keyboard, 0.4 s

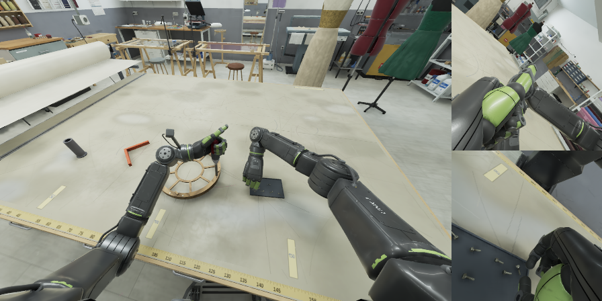R 127 581 358, -1 100 -8, -24 -8 -97, 3, tips 18 34 107, 18 60 108, 6 43 74, -10 41 66, -21 39 60. L 19 371 375, 93 3 -38, -38 4 -93, 0, tips 65 -95 79, 23 -33 65, 5 -31 66, -11 -31 67, -29 -45 75. Base. Head 0 45. Camera 1367, 0 71 70, 100 0 0

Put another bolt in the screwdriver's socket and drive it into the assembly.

L> a2 f6 w1
